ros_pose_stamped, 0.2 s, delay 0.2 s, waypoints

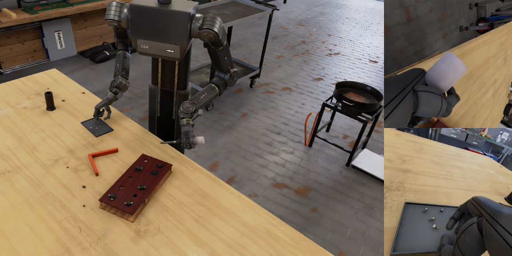R 206 -251 786, 33 17 -93, 45 -89 0, 2, tips 15 29 90, 15 50 92, 6 37 63, -8 33 56, -18 32 50. L 362 218 857, 99 4 12, -9 -43 90, 0, tips 30 -53 86, 17 -30 59, 5 -29 59, -8 -25 55, -18 -25 53. Base. Camera 1541 431 1787, -81 -14 -57, -22 97 8
right_pose: {position: {x: 0.2063, y: -0.2509, z: 0.7858}, orientation: {x: -0.955, y: -0.226, z: -0.185, w: 0.044}}
right_gripper: {position: 0.0020}
right_thumb: {thumb_x: 0.0146, thumb_y: 0.0289, thumb_z: 0.0904}
right_index: {index_x: 0.0153, index_y: 0.0504, index_z: 0.0915}
right_middle: {middle_x: 0.0055, middle_y: 0.0367, middle_z: 0.0626}
right_ring: {ring_x: -0.0084, ring_y: 0.0335, ring_z: 0.0555}
right_little: {little_x: -0.0183, little_y: 0.0325, little_z: 0.0498}
left_pose: {position: {x: 0.3620, y: 0.2180, z: 0.8567}, orientation: {x: 0.555, y: 0.366, z: 0.638, w: 0.389}}
left_gripper: {position: 0.0000}
left_thumb: {thumb_x: 0.0295, thumb_y: -0.0530, thumb_z: 0.0865}
left_index: {index_x: 0.0167, index_y: -0.0304, index_z: 0.0587}
left_middle: {middle_x: 0.0046, middle_y: -0.0290, middle_z: 0.0586}
left_ring: {ring_x: -0.0077, ring_y: -0.0254, ring_z: 0.0554}
left_little: {little_x: -0.0178, little_y: -0.0247, little_z: 0.0532}
base: {forward: 0.0000, left: 0.0000, turn_left: 0.000}

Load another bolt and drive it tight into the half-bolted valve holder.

right_pose: {position: {x: 0.2280, y: -0.2559, z: 0.7736}, orientation: {x: -0.955, y: -0.227, z: -0.185, w: 0.045}}
right_gripper: {position: 0.0027}
right_thumb: {thumb_x: 0.0136, thumb_y: 0.0279, thumb_z: 0.0907}
right_index: {index_x: 0.0153, index_y: 0.0503, index_z: 0.0915}
right_middle: {middle_x: 0.0057, middle_y: 0.0368, middle_z: 0.0617}
right_little: {little_x: -0.0182, little_y: 0.0324, little_z: 0.0497}
left_pose: {position: {x: 0.3618, y: 0.2172, z: 0.8579}, orientation: {x: 0.557, y: 0.365, z: 0.637, w: 0.389}}
left_thumb: {thumb_x: 0.0284, thumb_y: -0.0554, thumb_z: 0.0851}
left_index: {index_x: 0.0182, index_y: -0.0394, index_z: 0.0466}
left_middle: {middle_x: 0.0038, middle_y: -0.0371, middle_z: 0.0488}
left_ring: {ring_x: -0.0091, ring_y: -0.0345, ring_z: 0.0435}
left_little: {little_x: -0.0178, little_y: -0.0327, little_z: 0.0373}
base: {forward: -0.0003, left: -0.0002, turn_left: 0.001}
